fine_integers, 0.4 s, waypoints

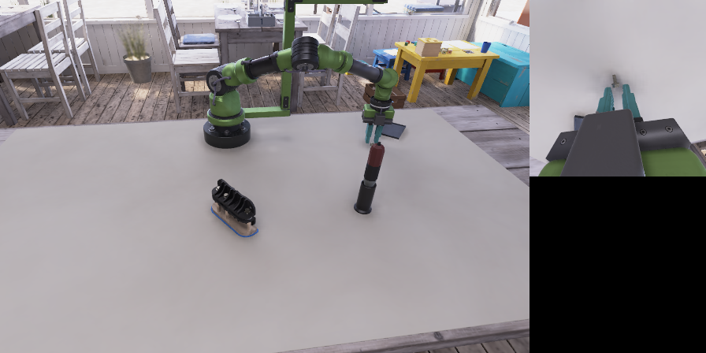R 110 510 20, -1 0 -100, -26 -97 0, 19. Camera 1067 -12 604, -80 11 -60, 13 99 1
11014,50961,2048,-31128,4118,85,1942

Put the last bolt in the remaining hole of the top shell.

11106,51021,1798,-31122,4075,86,1942
